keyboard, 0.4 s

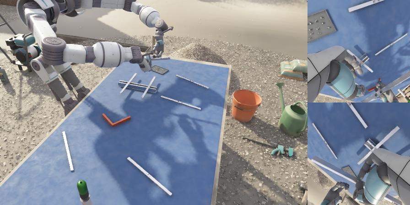R -18 725 1489, 23 7 97, 12 99 -10, 1, tips 24 42 134, 27 71 136, 9 55 78. L 23 731 1626, -38 7 -92, -16 -99 -1, 31, tips 22 -32 153, 33 -84 155, 9 -84 154. Base. Camera 968, 1 59 81, 100 -2 0

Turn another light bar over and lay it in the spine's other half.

R> d7 f3 w11 i3 e3 j2 x1 L> d3 f3 s9 k1 q3 j4 z2
